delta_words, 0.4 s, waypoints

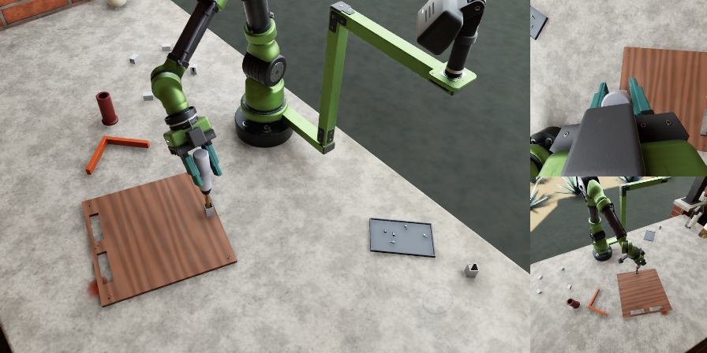R -131 808 744, 34 84 -42, -79 2 -61, 39. Camera 970, 0 74 68, 100 0 0

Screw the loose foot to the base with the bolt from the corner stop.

R down 4 near 24 tipaway 9 close 38
